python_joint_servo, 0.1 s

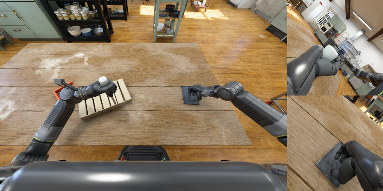R joints 16 67 -26 113 62 -51 20, 427 -308 785, -8 16 -98, 96 26 -3, 2, tips 17 34 106, 18 60 108, 7 43 74, -10 40 66, -21 39 59. L joints 7 41 -9 114 135 -59 9, 335 119 991, -50 -86 10, -86 48 -14, 0, tips 35 -63 103, 20 -37 69, 5 -35 69, -9 -31 64, -22 -30 62. Torso joints 251. Base. Head 0 53. Camera 102 0 1325, 53 0 -85, 0 -100 0
right.servo_j([0.286, 1.172, -0.455, 1.978, 1.087, -0.899, 0.355])
right.gripper.move(0.002)
right.move_thumb(0.017, 0.034, 0.106)
right.move_index(0.018, 0.060, 0.108)
right.move_middle(0.007, 0.043, 0.074)
right.move_ring(-0.010, 0.040, 0.066)
right.move_little(-0.021, 0.039, 0.059)
left.servo_j([0.126, 0.715, -0.151, 1.987, 2.349, -1.034, 0.157])
left.gripper.move(0.000)
left.move_thumb(0.035, -0.063, 0.103)
left.move_index(0.020, -0.037, 0.069)
left.move_middle(0.005, -0.035, 0.069)
left.move_ring(-0.009, -0.031, 0.064)
left.move_little(-0.022, -0.030, 0.062)
torso.move(0.251)
base.move(0.000, 0.000, 0.000)
head.move(0.001, 0.931)

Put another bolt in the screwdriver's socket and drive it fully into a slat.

right.gripper.move(0.003)
right.move_thumb(0.018, 0.034, 0.106)
right.move_middle(0.007, 0.043, 0.073)
left.servo_j([0.126, 0.718, -0.151, 1.989, 2.345, -1.033, 0.156])
left.move_thumb(0.034, -0.065, 0.102)
left.move_index(0.020, -0.046, 0.056)
left.move_middle(0.005, -0.047, 0.060)
left.move_ring(-0.010, -0.043, 0.054)
left.move_little(-0.022, -0.041, 0.047)
